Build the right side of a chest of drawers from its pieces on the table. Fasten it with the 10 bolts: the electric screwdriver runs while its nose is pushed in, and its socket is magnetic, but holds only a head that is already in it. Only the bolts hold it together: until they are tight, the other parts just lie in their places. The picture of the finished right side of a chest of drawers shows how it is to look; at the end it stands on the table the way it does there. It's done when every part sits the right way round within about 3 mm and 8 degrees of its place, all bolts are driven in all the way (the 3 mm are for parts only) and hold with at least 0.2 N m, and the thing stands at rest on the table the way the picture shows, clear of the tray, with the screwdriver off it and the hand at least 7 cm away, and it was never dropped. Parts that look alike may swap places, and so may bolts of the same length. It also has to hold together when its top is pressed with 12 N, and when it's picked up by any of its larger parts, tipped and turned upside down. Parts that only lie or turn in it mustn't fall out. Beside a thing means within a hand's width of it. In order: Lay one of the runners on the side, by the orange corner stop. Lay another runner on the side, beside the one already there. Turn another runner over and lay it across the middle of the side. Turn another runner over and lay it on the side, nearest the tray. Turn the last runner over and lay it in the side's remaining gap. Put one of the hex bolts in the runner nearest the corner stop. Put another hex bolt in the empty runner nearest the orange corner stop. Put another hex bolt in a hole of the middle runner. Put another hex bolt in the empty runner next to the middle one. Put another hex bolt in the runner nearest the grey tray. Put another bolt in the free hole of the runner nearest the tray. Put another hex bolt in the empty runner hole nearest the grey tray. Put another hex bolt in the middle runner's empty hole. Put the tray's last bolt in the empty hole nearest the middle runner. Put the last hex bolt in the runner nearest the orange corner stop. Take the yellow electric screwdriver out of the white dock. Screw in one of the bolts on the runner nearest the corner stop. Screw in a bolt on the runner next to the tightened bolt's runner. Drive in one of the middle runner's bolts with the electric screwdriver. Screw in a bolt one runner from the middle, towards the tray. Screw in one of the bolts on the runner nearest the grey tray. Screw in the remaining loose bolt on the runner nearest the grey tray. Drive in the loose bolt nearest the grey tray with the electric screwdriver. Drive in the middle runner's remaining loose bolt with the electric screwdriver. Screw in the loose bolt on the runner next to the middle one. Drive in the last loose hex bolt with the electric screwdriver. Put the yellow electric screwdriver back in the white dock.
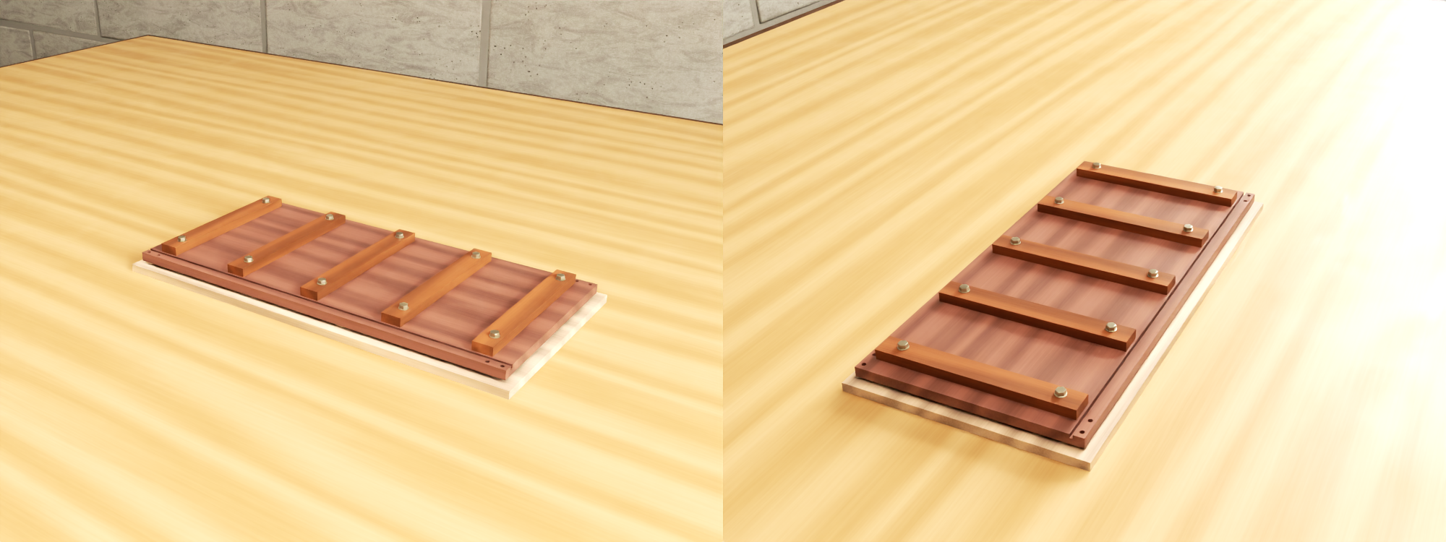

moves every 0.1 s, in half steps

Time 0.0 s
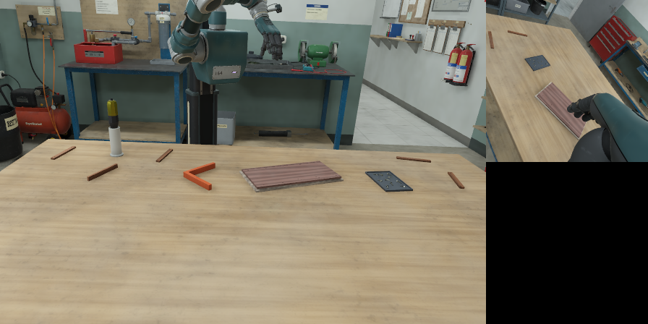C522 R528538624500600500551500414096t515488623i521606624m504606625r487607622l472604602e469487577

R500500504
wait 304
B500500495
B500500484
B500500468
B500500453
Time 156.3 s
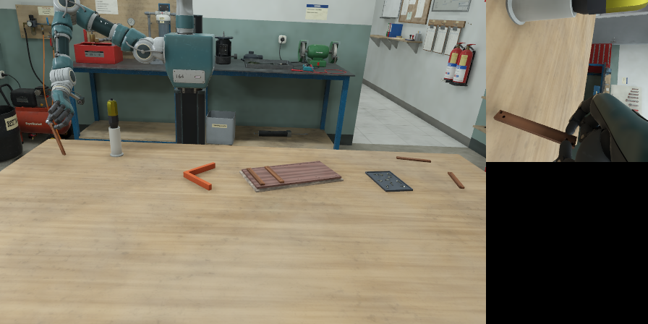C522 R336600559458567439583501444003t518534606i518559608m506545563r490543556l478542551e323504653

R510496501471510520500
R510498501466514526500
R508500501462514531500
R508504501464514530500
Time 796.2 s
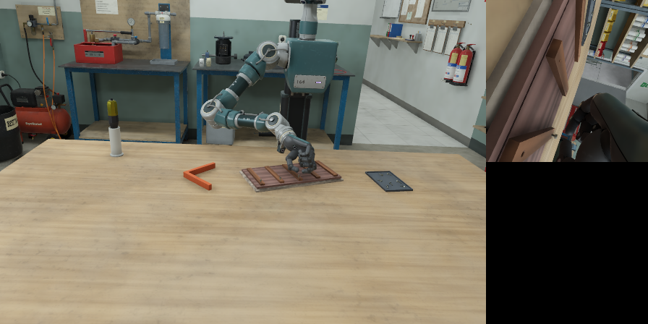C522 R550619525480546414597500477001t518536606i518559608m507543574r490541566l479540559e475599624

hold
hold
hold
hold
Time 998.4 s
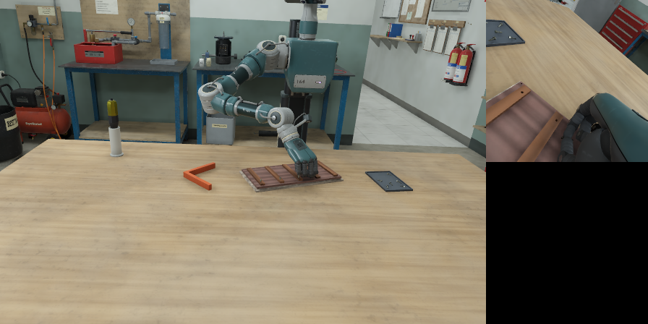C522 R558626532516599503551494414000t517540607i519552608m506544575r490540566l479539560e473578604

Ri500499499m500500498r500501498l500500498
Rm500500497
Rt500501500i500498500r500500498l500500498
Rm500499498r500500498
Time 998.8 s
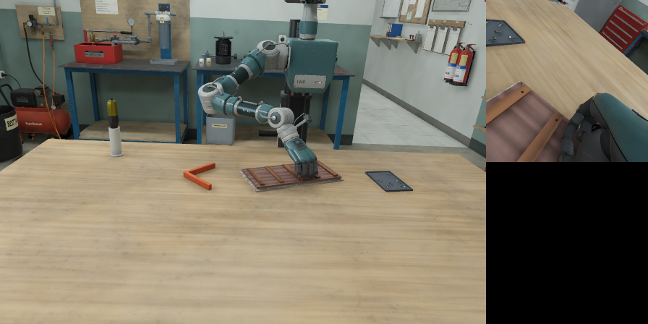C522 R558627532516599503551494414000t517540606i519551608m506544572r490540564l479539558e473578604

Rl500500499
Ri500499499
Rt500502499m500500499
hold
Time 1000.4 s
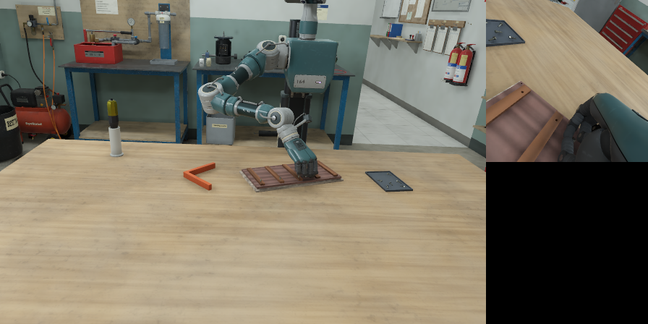C522 R558627532516599503551494414000t517541606i519551607m506543570r490541563l478540557e473578604

hold
hold
hold
hold
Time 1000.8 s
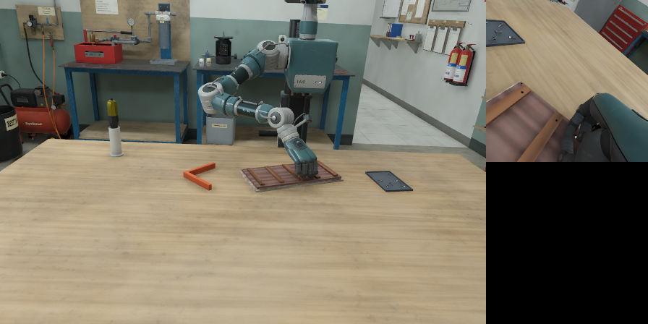C522 R558627532516599503551494414000t518541606i519551607m506543570r490541563l478540557e473578604

hold
hold
hold
hold
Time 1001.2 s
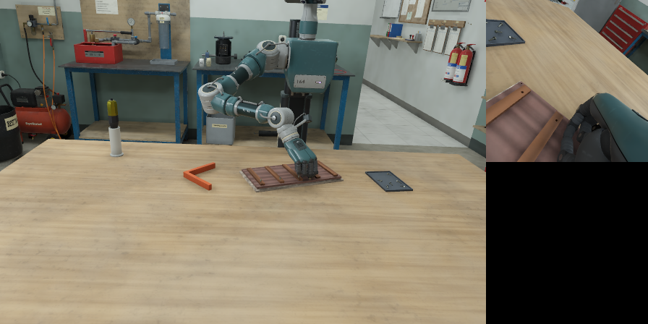C522 R558627532516599503551494414000t518541606i519551607m506543570r490541563l478540557e474578604

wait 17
R500494502
R500490502
R496484498m500500501
R492484495
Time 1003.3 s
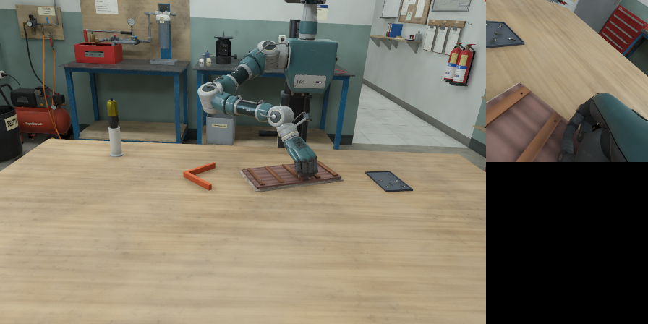C522 R558625532516599503551494414000t518541606i519551607m506543570r490541563l478540557e473577604

R487484493r500500501
R488486495t499500500
R492490497t499500500
Rt500500499l500500501
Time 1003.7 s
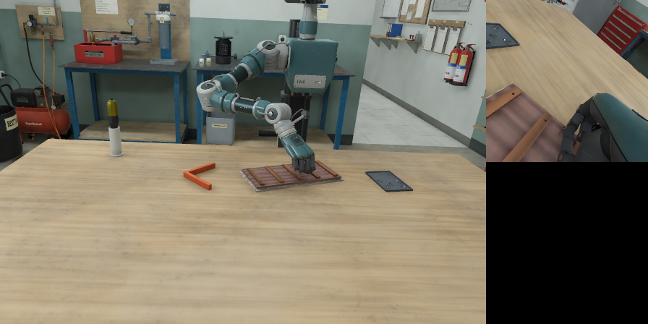C522 R555622530516599503551494414000t517541606i519551607m506543571r490541563l478540557e472575604

Rt501500500
hold
hold
Rt500501500
hold
Rm500500501
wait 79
Rt499500500i500501500
Rt500498500i500503500m500500501r500500501l501500501
Rt500496500i499506500m500500502r500500502
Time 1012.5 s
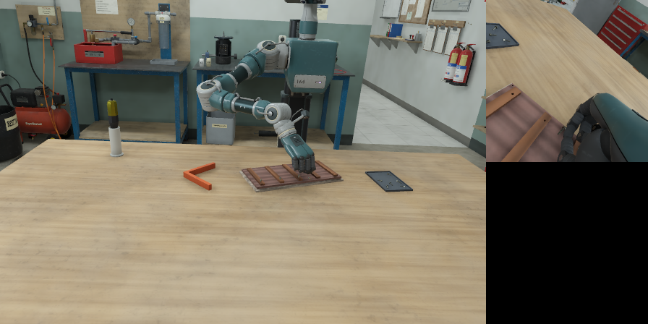C522 R555622530516599503551494414000t517540606i519552607m506543572r490541564l479540558e472575604

Rt500496500i499506500r500500502l500500502
Ri499504501
hold
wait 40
R504490500500492500500
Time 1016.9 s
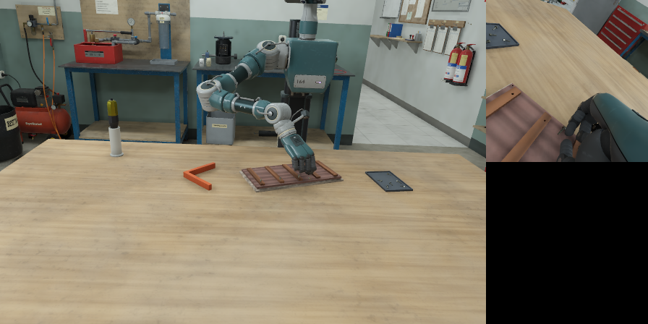C522 R555622530516599503551494414000t517537606i518558608m506543574r490541566l479540560e472575604

R506482496500480500500
R505478490500464502500
R507484487500454502500
R509490485500446500500
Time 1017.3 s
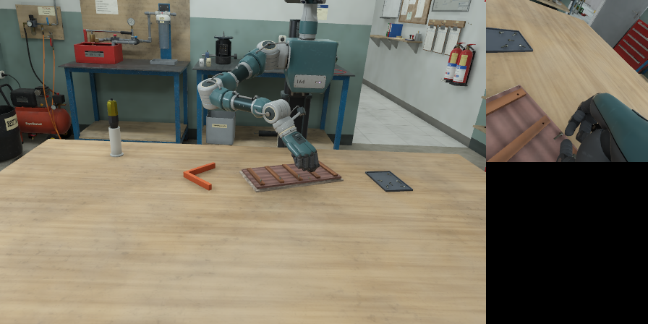C522 R556619529514599506568495427000t517536606i518558608m506543574r490541566l479540560e474573601

R511496485500442498500
R509502485500442500500
R509506487500446500500
R509510489500456500500
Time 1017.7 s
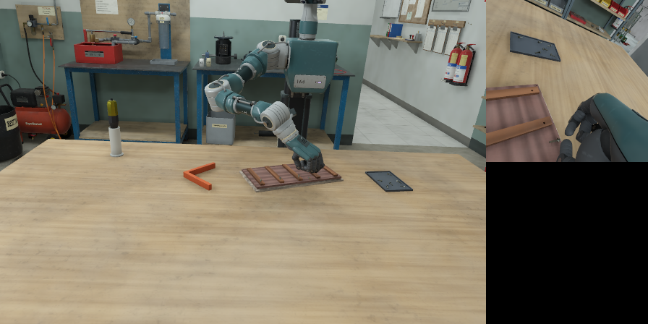C522 R557620526511599512591495458000t517536606i518558608m506543574r490541566l479540560e482573594

R508514493500466500500
R504512498498480500500
hold
hold
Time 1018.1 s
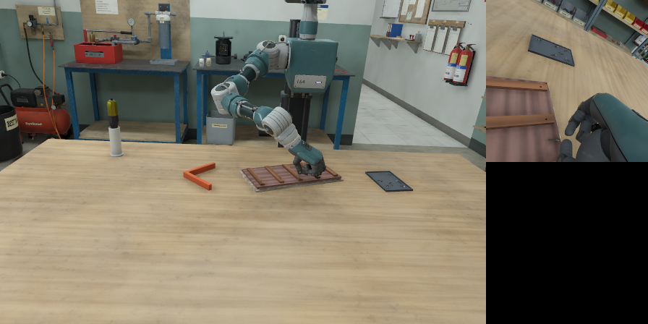C522 R558622524510599513596494473000t517536606i518558608m506543574r490541566l479540560e487574591

hold
R502500502
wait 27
R502502504502500502500
R504504506502500504500
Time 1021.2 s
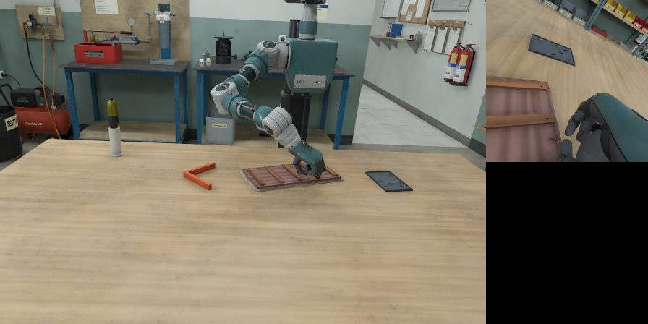C522 R558622525509599514596495473000t517536606i518558608m506543574r490541566l479540560e487574591

R504504506502500506500
R504502506
R503502508500500504500
R503504508500500504500
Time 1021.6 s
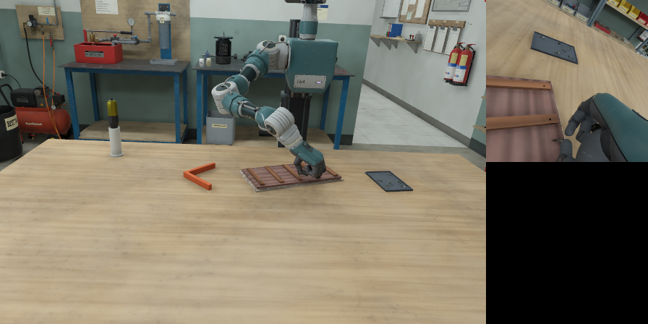C522 R559623526506599515596498473000t517536606i518558608m506543574r490541566l479540560e488574591

R503504508500500506500
R505504508
R505502508502498504500
R502504506502498504500
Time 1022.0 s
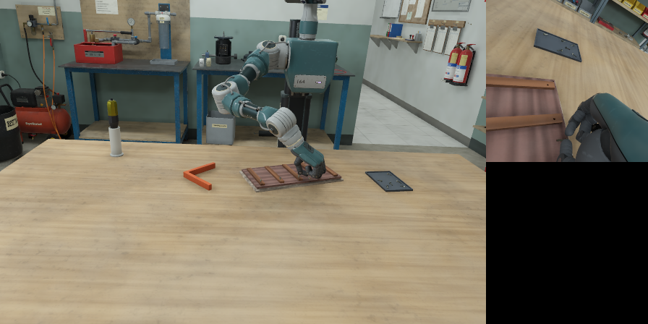C522 R559624527503599516596501474000t517536606i518558608m506543574r490541566l479540560e488574591

R502506506
R502508504500500502500
R502510504
R502510502
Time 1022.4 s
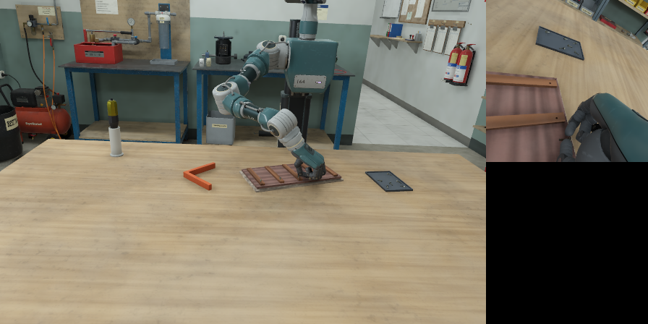C522 R559626527502599516596503474000t517536606i518558608m506543574r490541566l478540560e488574590

R502508502
R502506500
R502508502
hold
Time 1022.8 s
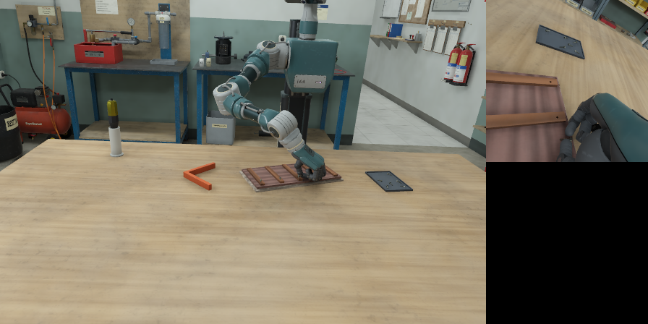C522 R559627527502599516596502474000t518537606i519557607m506543574r490540566l478540560e489575590

R500498502
Ri500501501
Ri500501500
hold
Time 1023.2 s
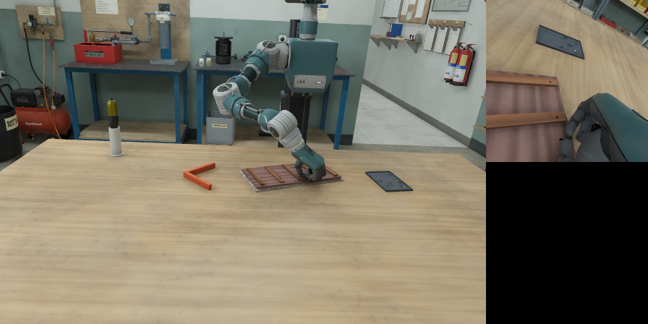C522 R559626527502599516596503474000t518536606i519558608m506543574r490540566l478540560e489575590

hold
hold
Rt499504500i500495500
hold
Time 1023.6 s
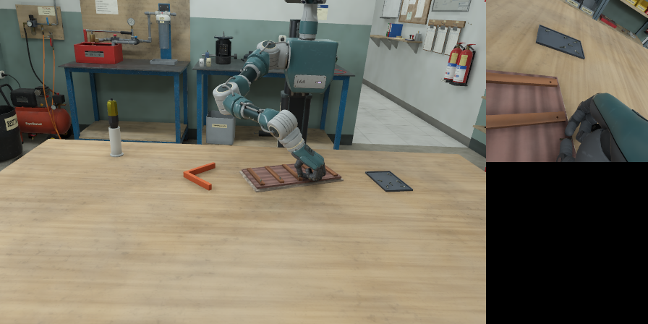C522 R559626527501599516596503474000t518538606i519556608m506543574r490540566l478540560e489575590

Rt500504500
R502500504t500503500i500496499
Rt500503501i500497500
Rt500500499i500498499l501500499
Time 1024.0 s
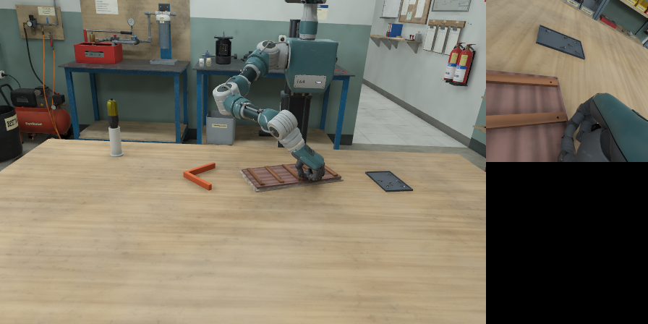C522 R559626527502599516596503474000t517541607i519553608m506543574r490540566l478540560e489575591

Rm500500498r500500498l501500498
Rt501501499i501497499m500500497
Rr500500498l500500498
Rm500500498r500500498
